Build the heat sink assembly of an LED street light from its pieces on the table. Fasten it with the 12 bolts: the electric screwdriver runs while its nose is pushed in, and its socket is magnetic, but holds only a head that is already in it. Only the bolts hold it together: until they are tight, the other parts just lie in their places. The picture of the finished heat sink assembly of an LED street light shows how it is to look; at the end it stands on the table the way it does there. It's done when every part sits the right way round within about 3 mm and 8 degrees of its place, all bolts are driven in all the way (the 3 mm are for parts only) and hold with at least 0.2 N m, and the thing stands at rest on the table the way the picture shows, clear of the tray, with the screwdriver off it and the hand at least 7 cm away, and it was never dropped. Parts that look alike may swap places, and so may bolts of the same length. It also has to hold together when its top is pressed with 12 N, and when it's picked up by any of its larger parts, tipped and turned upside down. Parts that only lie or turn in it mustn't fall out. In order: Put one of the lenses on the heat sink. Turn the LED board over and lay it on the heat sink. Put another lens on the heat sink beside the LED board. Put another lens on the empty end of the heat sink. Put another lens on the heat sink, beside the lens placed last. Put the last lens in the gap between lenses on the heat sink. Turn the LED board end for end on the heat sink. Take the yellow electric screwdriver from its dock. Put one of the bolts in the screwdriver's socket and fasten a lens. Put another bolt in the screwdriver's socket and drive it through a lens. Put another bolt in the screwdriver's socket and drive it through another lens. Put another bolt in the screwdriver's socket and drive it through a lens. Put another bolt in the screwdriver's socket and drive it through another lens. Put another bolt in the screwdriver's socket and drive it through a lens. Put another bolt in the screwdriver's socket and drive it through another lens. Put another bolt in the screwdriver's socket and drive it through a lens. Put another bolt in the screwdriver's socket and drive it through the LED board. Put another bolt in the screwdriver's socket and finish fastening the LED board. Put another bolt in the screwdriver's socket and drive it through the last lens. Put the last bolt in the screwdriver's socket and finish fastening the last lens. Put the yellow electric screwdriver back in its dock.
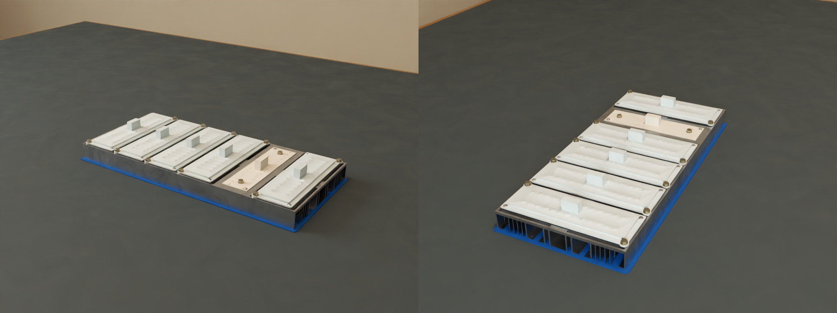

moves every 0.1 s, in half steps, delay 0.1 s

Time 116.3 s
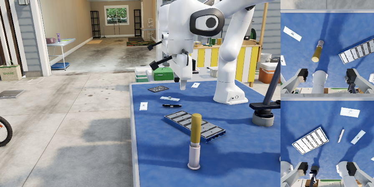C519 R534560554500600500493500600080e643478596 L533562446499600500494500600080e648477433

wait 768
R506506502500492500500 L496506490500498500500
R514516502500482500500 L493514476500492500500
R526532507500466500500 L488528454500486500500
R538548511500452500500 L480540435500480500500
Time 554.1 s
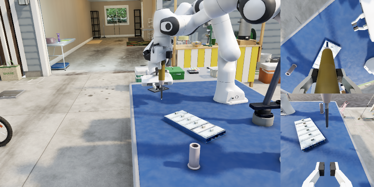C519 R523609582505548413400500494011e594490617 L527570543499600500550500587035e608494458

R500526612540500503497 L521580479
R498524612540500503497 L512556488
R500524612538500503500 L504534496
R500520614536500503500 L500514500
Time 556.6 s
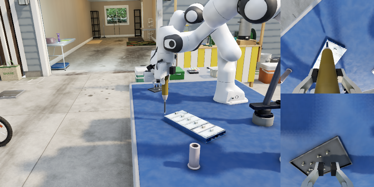C519 R527634674500600499400500494013e585498623 L530587539499600500550500587035e607494457

hold
hold
hold
hold
R500500500500500500503
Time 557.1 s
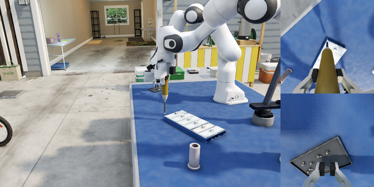C519 R527634674500600499400500494010e585498623 L530587539499600500550500587035e607494457

hold
hold
hold
R500500500500500500497
hold
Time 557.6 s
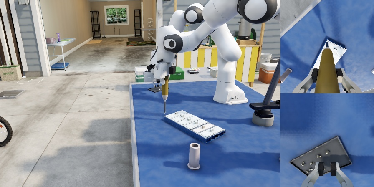C519 R527634674500600500400500494013e585498623 L530587539499600500550500587035e607494457

hold
hold
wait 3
R500500500500500500503
hold
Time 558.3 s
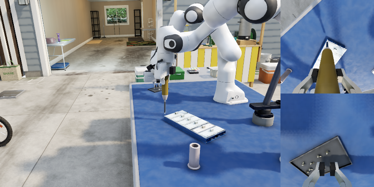C519 R527634674500600500400500494010e585498623 L530587539499600500550500587035e607494457

R500500500500500500497
hold
hold
hold
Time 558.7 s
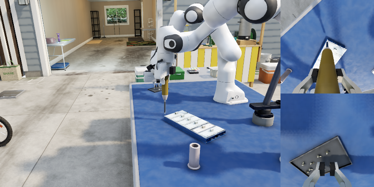C519 R527634674500600500400500494009e585498623 L530587539499600500550500587035e607494457

hold
hold
hold
hold
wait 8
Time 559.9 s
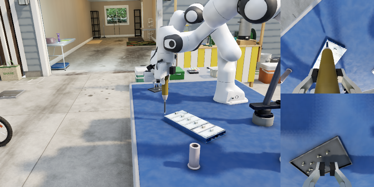C519 R527634674500600500400500494009e585498623 L530587539499600500550500587035e607494457

hold
hold
hold
hold
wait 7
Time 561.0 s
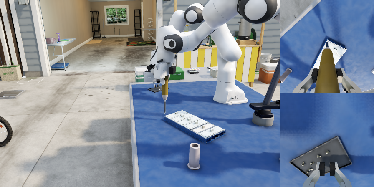C519 R527634674500600500400500494009e585498623 L530587539499600500550500587035e607494457

hold
hold
hold
hold
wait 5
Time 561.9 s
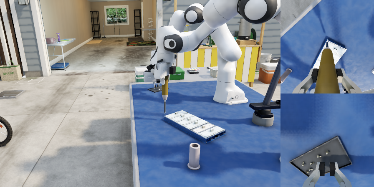C519 R527634674500600500400500494009e585498623 L530587539499600500550500587035e607494457

hold
hold
hold
hold
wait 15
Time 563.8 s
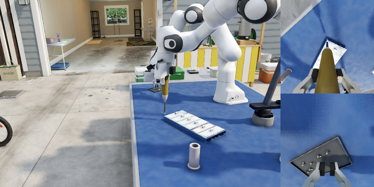C519 R527634674500600500400500494009e585498623 L530587539499600500550500587035e607494457

hold
hold
hold
hold
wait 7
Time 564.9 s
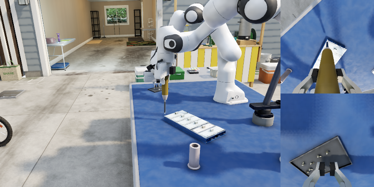C519 R527634674500600500400500494009e585498623 L530587539499600500550500587035e607494457

hold
hold
hold
hold
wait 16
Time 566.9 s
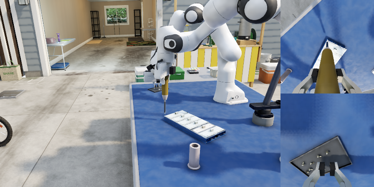C519 R527634674500600500400500494009e585498623 L530587539499600500550500587035e607494457

hold
hold
hold
hold
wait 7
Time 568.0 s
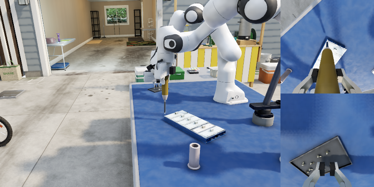C519 R527634674500600500400500494009e585498623 L530587539499600500550500587035e607494457

L502502500
L504508498
L504512498
L502512500
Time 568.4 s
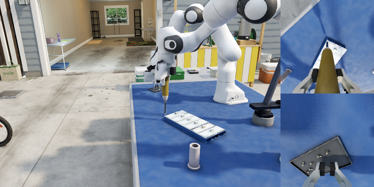C519 R527634674500600500400500494009e585498623 L531588538499600500550500587035e607494457

L500508500
L500506500
L500502500
L500504500
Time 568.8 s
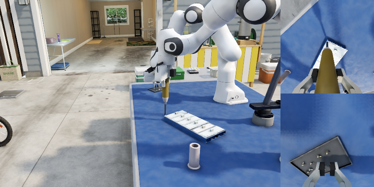C519 R527634674500600500400500494009e585498623 L531591538499600500550500587035e607494457

hold
L500500500
hold
hold
hold
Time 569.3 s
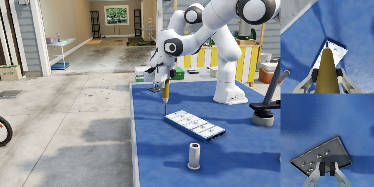C519 R527634674500600500400500494009e585498623 L531591538499600500550500587035e606495457

Le506498506
hold
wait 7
R500502500 L500500500
R500514500 L500504500
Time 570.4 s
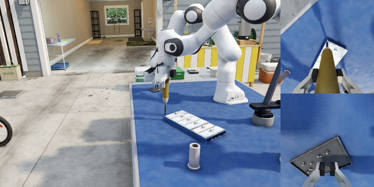C519 R527634674500600500400500494009e585498623 L531591538499600500550500587035e607495458

R500524502 L502510500
R500524502 L502514500
R500518502 L502516500
R498514500 L500514500
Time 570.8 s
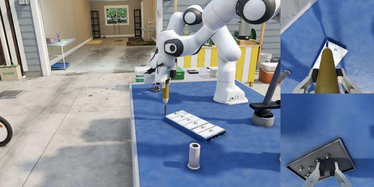C519 R527638674500600499400500494009e583501625 L531592538499600500550501587035e607495458

R500512500
R500508502
R500504500
R500504500
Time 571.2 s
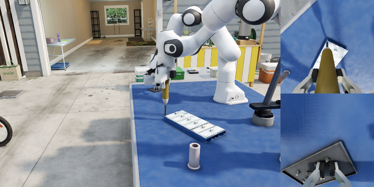C519 R527641674500600500400500494009e582502625 L531593539499600500550501587035e607495459

R500504500500500500497
L500512498
hold
R500500498500500500497
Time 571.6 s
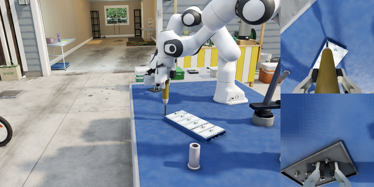C519 R527641674500600500400500494003e581503625 L531593539499600500550501587035e606495459

L502512500
hold
hold
hold
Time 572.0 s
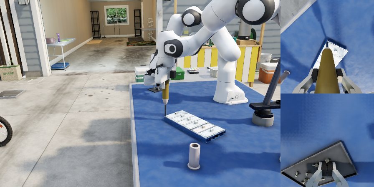C519 R527641674500600500400500494001e581502625 L531593539499600500550501587035e606495459

R500500502500500500507
hold
R500500500
L502510498
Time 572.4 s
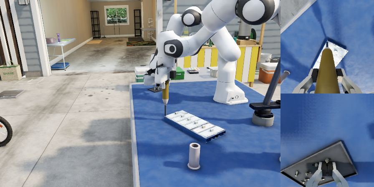C519 R526641674500600500400500494002e581502626 L531593539499600500550501587035e606495459

hold
hold
L500512498
hold
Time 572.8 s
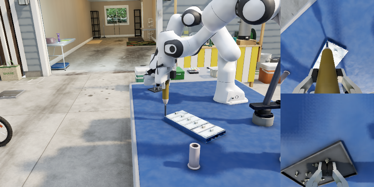C519 R526641674500600500400500494002e581502625 L531593538499600500550501587035e607495458

hold
L502510500
hold
hold
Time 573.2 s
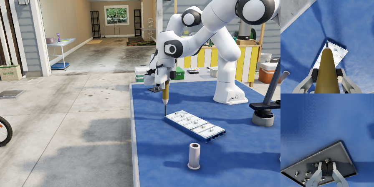C519 R526641674500600500400500494002e581502625 L531593538499600500550500587035e606495459

L502512498
hold
hold
hold
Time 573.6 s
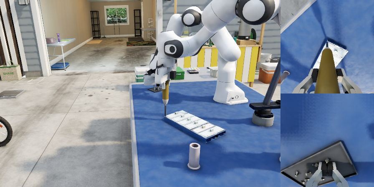C519 R526641674500600500400500494002e581502625 L531593538499600500550501587035e606495459

hold
hold
hold
hold
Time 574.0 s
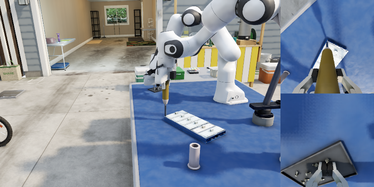C519 R526641674500600500400500494002e581502625 L531593538499600500549500587035e606495459

hold
hold
hold
hold
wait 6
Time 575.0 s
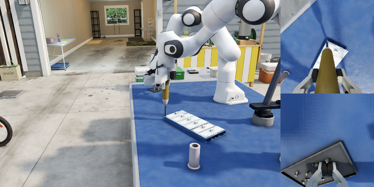C519 R526641674500600500400500494002e581502625 L531593538499600500550500587035e606495459

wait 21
R500492500 L502504500
R500476500 L500492498
R500456500498500500500 L502472498
R500438502492500500500 L502452498
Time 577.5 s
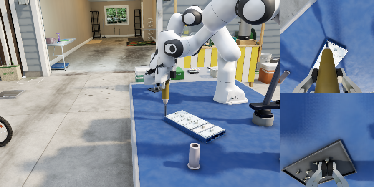C519 R526638674500600500400500494002e584499624 L531592538499600500550500587035e607494458

R498424492482500499500 L496426500
R499412478470500497500 L488416500
R498418450464500497500 L482410499
R499442416464500497500e540472489 L478404501
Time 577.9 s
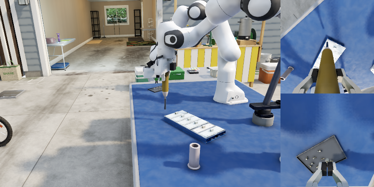C519 R526624672500599488400500494002e593492625 L530580538499600500550500587035e610492457

R498470392466498497500 L476408501
R498486388468498497500 L478416501
R498490390468500497500 L482434505
R500492388468500497500 L488456508
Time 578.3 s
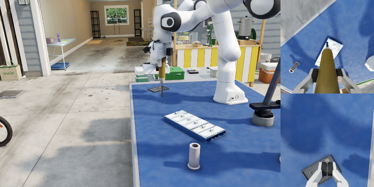C519 R526615652502594465400500494002e600488623 L525561538499600500550500587035e611491456

R500490390468500497500 L494480506
R500490392466500497500 L498492504
R498488392466500497500 L500496502
R498488392468498499500
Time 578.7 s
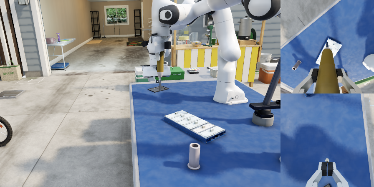C519 R525613628503583445400500494002e601487620 L524555539499600500550500587035e610492457

R498486390468498499500
R498488390468500497500
R498488390468500497500 L500498500502500498500
R498486392468500497500
